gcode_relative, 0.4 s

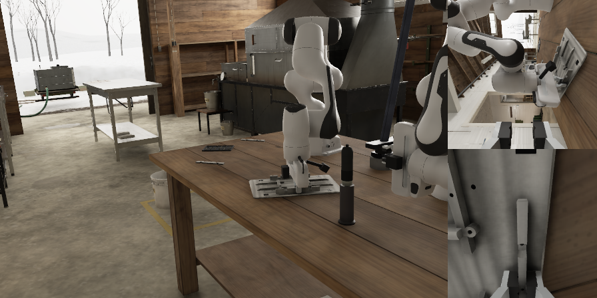R 456 56 24, -1 0 -100, 42 91 -1, 6. L 357 349 186, 0 -100 1, 0 -1 -100, 21. Camera 1281 1202 523, -42 -87 -24, -89 45 -6

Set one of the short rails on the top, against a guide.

T1 G91 G1 X0.0 Y-0.1 Z2.5 A0.0 B0.0 C0.0 S16.6
